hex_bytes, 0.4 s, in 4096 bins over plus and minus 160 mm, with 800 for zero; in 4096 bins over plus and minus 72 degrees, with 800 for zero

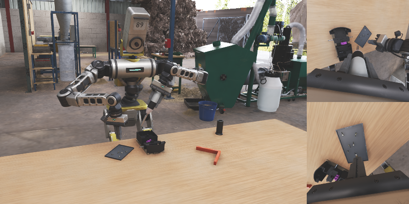R -166 561 1254, 11 99 4, -93 9 37, 2. L 7 392 1316, -44 88 -16, -89 -45 -1, 36. Base. Camera 643, 1 28 96, 100 -3 0

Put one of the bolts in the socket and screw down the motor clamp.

7E17D38068F27894C7FFF800800800800800800C26800800800
